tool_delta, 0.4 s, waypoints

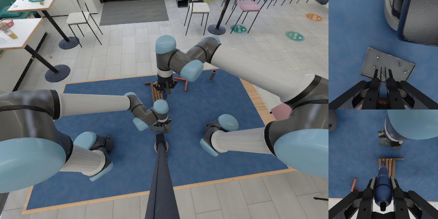R 5 537 383, 0 100 0, -98 0 -18, 30. L -11 779 245, 2 100 -4, -96 1 -29, 8. Camera 843, 0 90 43, 100 0 0

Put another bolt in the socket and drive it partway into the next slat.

R500500499500500500470 L502485520499495501501
